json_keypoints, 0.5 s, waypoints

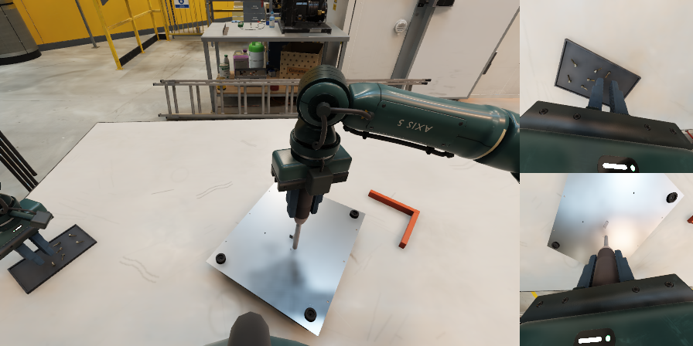R 400 -89 185, 0 0 -100, 19 -98 0, 30. L 412 463 38, 0 0 -100, -94 35 0, 13. Base. Camera 114 -3 515, 76 -3 -65, -3 -100 0
{"right": {"points": [400.3, -90.0, 305.4, 395.5, -64.7, 185.5, 405.0, -114.2, 185.3]}, "left": {"points": [412.0, 463.2, 157.8, 396.9, 469.0, 37.8, 427.4, 457.4, 37.9]}, "base": [0.0, 0.0, 0.000]}

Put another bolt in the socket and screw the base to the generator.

{"right": {"points": [400.3, -90.0, 300.0, 398.1, -79.1, 180.1, 402.1, -100.0, 180.0]}, "left": {"points": [412.0, 462.7, 134.2, 397.0, 468.6, 14.2, 427.4, 456.6, 14.2]}}
